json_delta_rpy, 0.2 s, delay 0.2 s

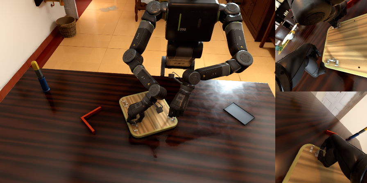R 600 -288 48, 10 -11 -99, 32 -94 13, 0, tips 18 40 106, 20 50 108, 6 45 63, -11 43 56, -22 42 51. L 542 -77 80, 0 0 -100, -87 50 0, 13, tips 17 -27 106, 17 -67 108, 6 -43 74, -10 -40 66, -21 -39 60. Base. Camera 1300 -191 943, -73 -8 -68, -10 99 -1

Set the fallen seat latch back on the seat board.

{"right": {"position": {"x": -0.3, "y": -0.6, "z": -1.2}}}
